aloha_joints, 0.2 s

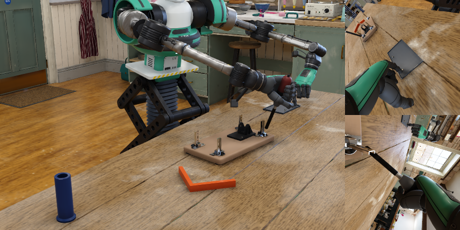R joints 97 23 -114 53 6 32 10, 739 -38 153, 84 32 -43, -38 93 -4, 0, tips 35 63 103, 20 37 70, 5 35 70, -10 31 66, -21 29 64. L joints 43 66 -41 83 98 -80 -83, 461 388 27, 0 18 -98, -2 98 18, 52, tips 15 -1 124, 15 -93 125, 7 -43 74, -10 -41 66, -22 -39 59. Torso joints 225. Base. Camera 1612 -1289 594, -73 60 -31, 64 77 -1
[0.752, 1.147, -0.711, 1.447, 1.705, -1.403, -1.455, 0.54, 0.015, -0.001, 0.124, 0.015, -0.093, 0.125, 0.007, -0.043, 0.074, -0.010, -0.041, 0.066, -0.022, -0.039, 0.059, 1.692, 0.405, -1.991, 0.922, 0.108, 0.550, 0.170, 0.00, 0.035, 0.063, 0.103, 0.020, 0.037, 0.070, 0.005, 0.035, 0.070, -0.010, 0.031, 0.066, -0.021, 0.029, 0.064, 0.225, 0.000, 0.000, 0.000]

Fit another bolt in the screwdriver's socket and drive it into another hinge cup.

[0.744, 1.173, -0.724, 1.479, 1.724, -1.381, -1.446, 0.54, 0.015, -0.001, 0.124, 0.015, -0.092, 0.125, 0.007, -0.043, 0.074, -0.010, -0.041, 0.066, -0.021, -0.039, 0.059, 1.700, 0.407, -1.998, 0.929, 0.106, 0.548, 0.179, 0.00, 0.035, 0.065, 0.102, 0.021, 0.045, 0.057, 0.005, 0.043, 0.058, -0.011, 0.040, 0.051, -0.021, 0.039, 0.048, 0.224, 0.000, 0.000, 0.001]
